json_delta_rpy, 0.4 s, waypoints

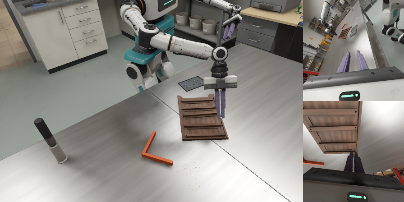R 654 -429 83, 29 -39 -87, 90 42 11, 6. L 439 282 124, 10 -91 -41, -77 19 -61, 27. Base. Camera 798 -1084 703, -48 61 -64, 82 56 -8

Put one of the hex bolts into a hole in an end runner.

{"right": {"position": {"x": 27.0, "y": -26.2, "z": -25.0}, "rotation": {"roll": -9.1, "pitch": 0.2, "yaw": 5.9}, "grip": 0.00}, "left": {"position": {"x": 0.3, "y": 0.1, "z": 0.1}}}
